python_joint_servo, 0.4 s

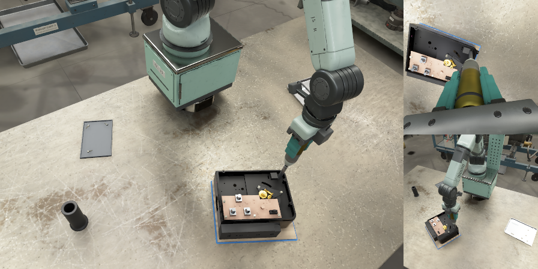R joints -17 36 -19 104 17 44 -10, 474 -4 220, -2 1 -100, 1 100 1, 34. Camera 662 -489 829, -46 40 -80, 57 82 8
arm.servo_j([-0.292, 0.621, -0.325, 1.820, 0.289, 0.769, -0.183])
arm.gripper.move(0.034)

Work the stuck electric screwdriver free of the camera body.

arm.servo_j([-0.286, 0.582, -0.318, 1.876, 0.296, 0.712, -0.202])
arm.gripper.move(0.024)
